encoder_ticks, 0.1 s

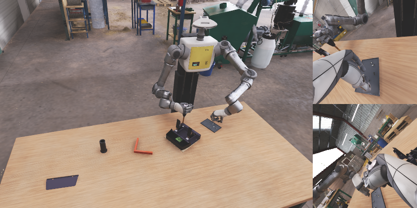R joints 0 21 14 116 96 -60 33, 542 -227 964, 0 100 0, 100 0 2, 0, tips 22 61 116, 21 38 77, 6 37 76, -10 33 70. L joints 71 22 -75 69 113 -72 -74, 598 -27 817, -7 5 -100, 59 80 0, 7, tips 17 -34 122, 18 -68 124, 7 -47 80, -11 -43 71. Torso joints 732. Base. Camera 1684 -879 1892, -78 24 -58, 27 96 4
2049,2286,2204,3370,3137,1360,2420,0,22,61,116,21,38,77,6,37,76,-10,33,70,2854,2304,1200,2837,3335,1229,1207,7,17,-34,122,18,-68,124,7,-47,80,-11,-43,71,732,0,0,2048

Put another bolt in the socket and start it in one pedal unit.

2050,2286,2208,3370,3145,1360,2422,0,23,69,112,22,47,61,6,47,63,-12,44,59,2854,2303,1200,2836,3335,1229,1207,7,17,-34,122,19,-68,124,7,-47,80,-11,-43,71,732,0,0,2048
